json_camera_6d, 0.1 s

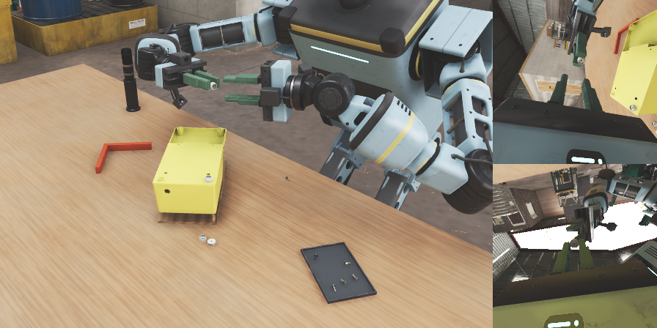R -77 -172 1020, 71 32 -63, 71 -30 64, 16. L -31 -152 970, -93 -10 34, 6 89 45, 28. Base. Camera 656, 0 -86 -51
{"right": {"position": [-0.077, -0.172, 1.020], "rotation": [-0.018, 0.896, 0.443, 0.706, -0.302, 0.641], "gripper": 0.016}, "left": {"position": [-0.031, -0.152, 0.970], "rotation": [0.351, -0.441, 0.826, 0.064, 0.891, 0.449], "gripper": 0.028}, "base": [0.000, 0.000, 0.000]}

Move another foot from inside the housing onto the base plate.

{"right": {"position": [-0.067, -0.169, 1.008], "rotation": [0.051, 0.892, 0.450, 0.715, -0.347, 0.607], "gripper": 0.011}, "left": {"position": [-0.031, -0.152, 0.970], "rotation": [0.351, -0.441, 0.826, 0.064, 0.891, 0.449], "gripper": 0.028}, "base": [0.000, 0.000, 0.000]}
